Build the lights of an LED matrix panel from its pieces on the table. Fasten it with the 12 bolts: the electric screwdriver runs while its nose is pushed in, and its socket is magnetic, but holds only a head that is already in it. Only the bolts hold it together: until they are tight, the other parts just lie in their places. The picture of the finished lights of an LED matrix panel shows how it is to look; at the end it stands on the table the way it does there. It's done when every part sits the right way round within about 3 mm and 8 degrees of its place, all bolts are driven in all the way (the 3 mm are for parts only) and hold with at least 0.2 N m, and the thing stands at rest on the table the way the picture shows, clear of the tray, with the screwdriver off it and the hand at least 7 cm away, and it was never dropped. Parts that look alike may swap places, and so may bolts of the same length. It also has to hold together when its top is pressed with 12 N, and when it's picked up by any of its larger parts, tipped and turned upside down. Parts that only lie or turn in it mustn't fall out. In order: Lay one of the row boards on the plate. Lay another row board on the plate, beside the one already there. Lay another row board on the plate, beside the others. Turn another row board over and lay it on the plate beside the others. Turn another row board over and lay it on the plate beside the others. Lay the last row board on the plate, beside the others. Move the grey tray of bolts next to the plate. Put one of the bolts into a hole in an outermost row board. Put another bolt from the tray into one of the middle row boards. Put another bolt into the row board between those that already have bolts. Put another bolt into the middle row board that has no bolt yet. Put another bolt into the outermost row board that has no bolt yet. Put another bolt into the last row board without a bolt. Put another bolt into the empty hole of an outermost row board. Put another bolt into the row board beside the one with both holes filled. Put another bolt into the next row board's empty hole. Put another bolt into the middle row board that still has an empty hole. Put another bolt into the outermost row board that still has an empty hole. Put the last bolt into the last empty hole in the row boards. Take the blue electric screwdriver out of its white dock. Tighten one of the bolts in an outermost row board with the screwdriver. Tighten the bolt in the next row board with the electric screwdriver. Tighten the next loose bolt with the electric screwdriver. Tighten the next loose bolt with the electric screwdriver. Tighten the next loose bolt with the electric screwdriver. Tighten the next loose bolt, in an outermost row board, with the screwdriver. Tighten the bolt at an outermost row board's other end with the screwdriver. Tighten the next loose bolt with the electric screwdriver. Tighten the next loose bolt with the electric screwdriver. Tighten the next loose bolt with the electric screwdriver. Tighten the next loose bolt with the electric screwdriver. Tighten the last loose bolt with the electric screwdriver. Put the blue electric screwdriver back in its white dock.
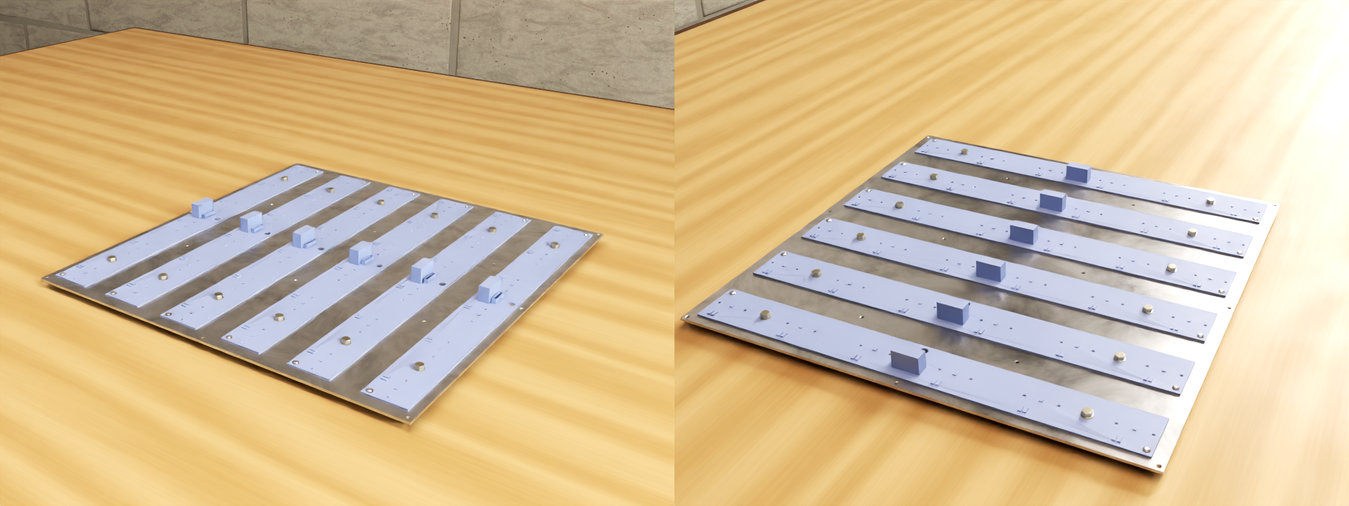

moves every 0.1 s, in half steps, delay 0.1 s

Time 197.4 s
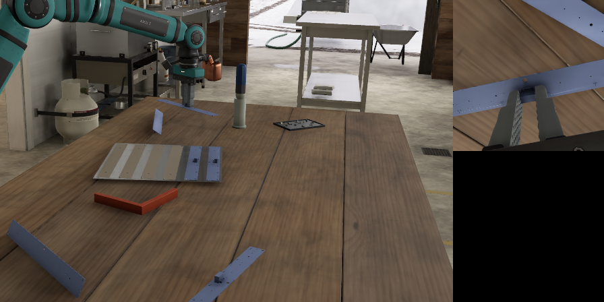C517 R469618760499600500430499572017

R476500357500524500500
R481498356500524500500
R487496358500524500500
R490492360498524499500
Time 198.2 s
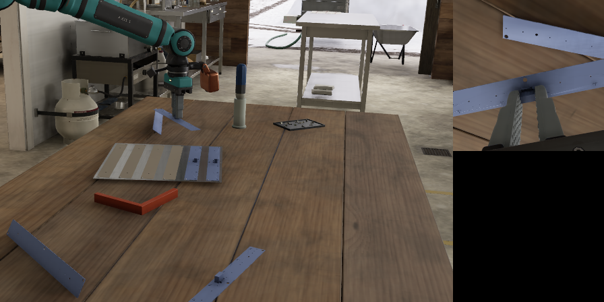C517 R464618715499600500452499588017

R498494356500524500500
R500498357498524499500
R504500356498524499500
R507502355498524499500
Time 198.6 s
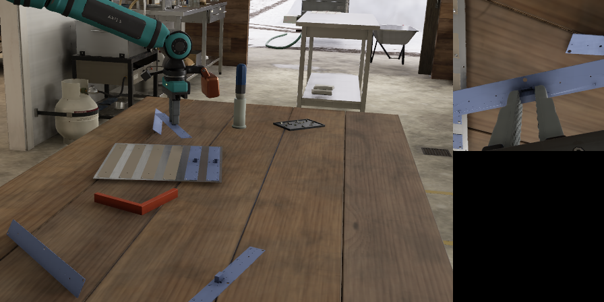C517 R463617695499600501463499593017

R506502353498524499500
R508500353498524499500
R511498355498524499500
R517498357500524500500
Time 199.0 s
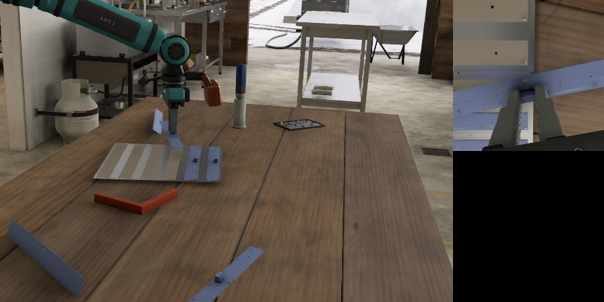C517 R465617669499600501478499598017

R523496359500524500500
R522500367498524499500
R518508387497520501500
R515518414497516501500
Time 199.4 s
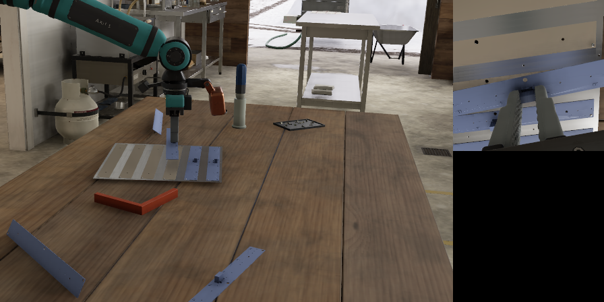C517 R468618647499600501492499600017

R509528446
R506532472
R502528490
R499518497
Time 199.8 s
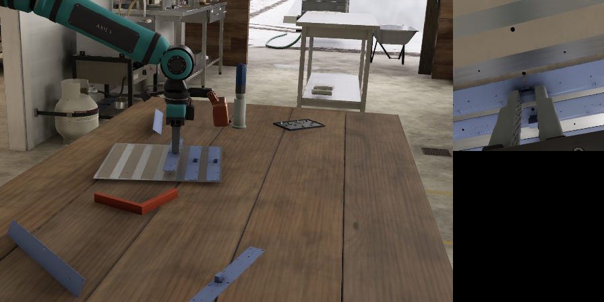C517 R470622635499600501499499600017

R498510499
hold
hold
hold
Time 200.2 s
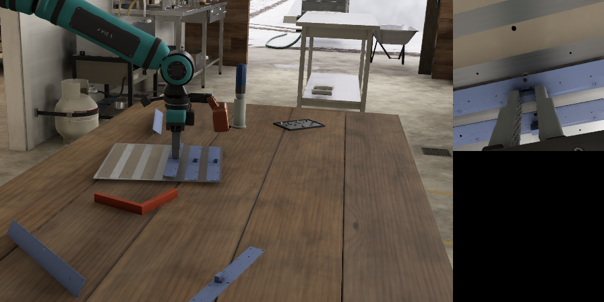C517 R470624635499600500499500600017

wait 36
R498498499
R498500499
R496502499
R496504500
hold
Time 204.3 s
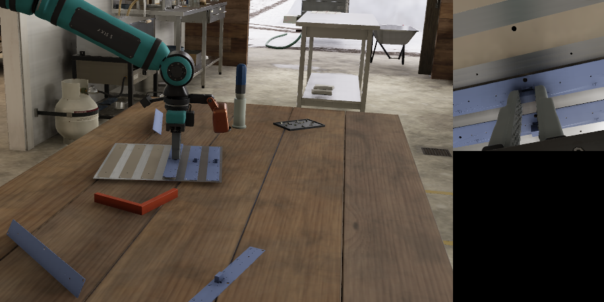C517 R470625635499600500499500600017

R497502501
R498502499
R498504499
R498504499
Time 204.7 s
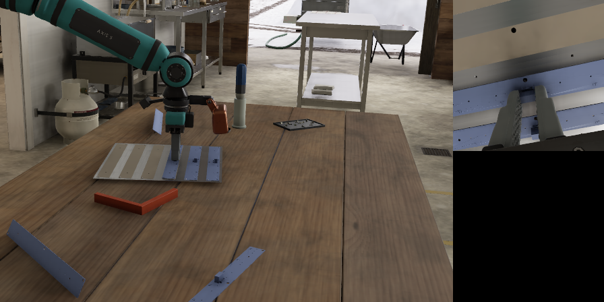C517 R470626635499600500499500600017

R498504499
hold
R498506499
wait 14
R500506500
hold
hold
hold
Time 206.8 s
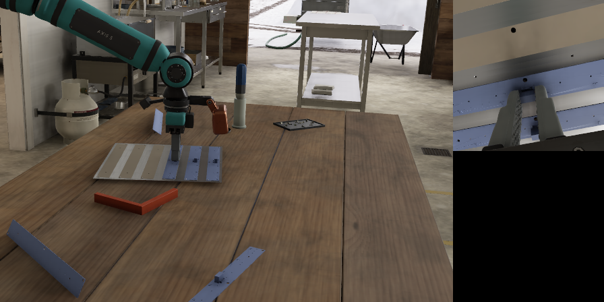C517 R470626635499600501499499600017

hold
hold
hold
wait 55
R498502499500500500515
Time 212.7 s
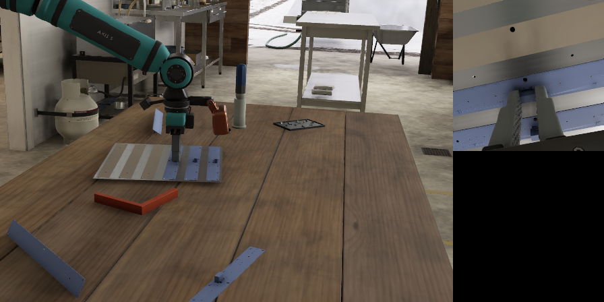C517 R470626635499600500499500600017

R498502499500500500509
R498498499501500498503
R497490501
R497478501
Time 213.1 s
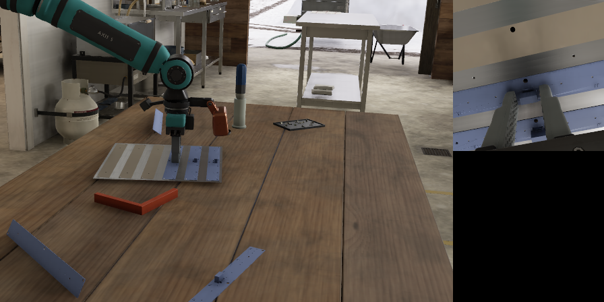C517 R470627635499600501499499600030

R499458504
R497444509500502500500
R492450521502508501500
R485466539506516500503
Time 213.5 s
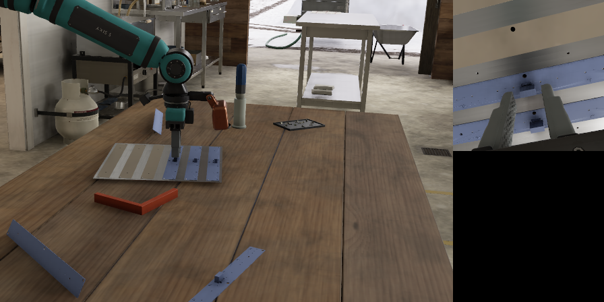C517 R470622636500600501499499600030

R480484565513526500500
R474492586518534498494
R471494600520540497500
R469494606521544495494
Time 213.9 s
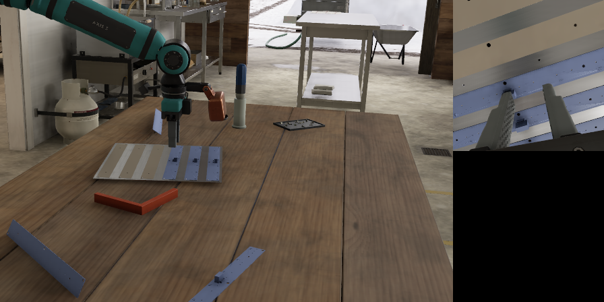C517 R468618642500600505509495600033

R466494609521546495500
R464494608520546492500
R461494609520544492500
R464494608521544491500
